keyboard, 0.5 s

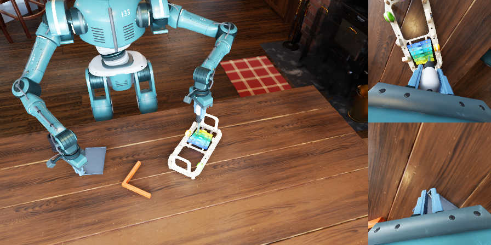R -419 1041 700, 0 100 0, -82 -1 57, 11. L 89 905 926, 0 100 0, -55 0 84, 34. Base. Camera 1074, 2 72 69, 100 -2 0

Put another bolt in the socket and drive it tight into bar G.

L> d2 f1 w1 x34
